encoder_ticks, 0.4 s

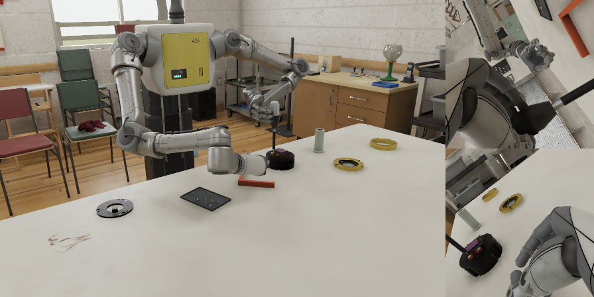R joints 36 20 -25 79 96 -80 8, 567 4 95, -73 53 -43, 62 78 -10, 0, tips 18 39 123, 19 62 124, 7 47 80, -11 43 72. L joints 21 70 -79 137 -65 -54 22, 453 192 204, 98 17 -12, -17 99 2, 27, tips 15 -28 134, 25 -71 135, 7 -71 135, -11 -71 131. Torso joints 733. Base. Camera 1480 -739 583, -78 52 -35, 56 83 -2
2463,2274,1760,2950,3142,1143,2139,0,18,39,123,19,62,124,7,47,80,-11,43,72,2284,2844,1144,3610,1311,1435,2299,27,15,-28,134,25,-71,135,7,-71,135,-11,-71,131,733,0,0,2048

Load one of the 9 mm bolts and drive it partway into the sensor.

2463,2274,1760,2950,3142,1143,2139,0,18,40,123,19,61,124,7,47,80,-11,43,71,2282,2842,1145,3606,1307,1436,2301,12,11,-59,123,23,-54,130,7,-64,133,-11,-67,130,733,0,0,2048
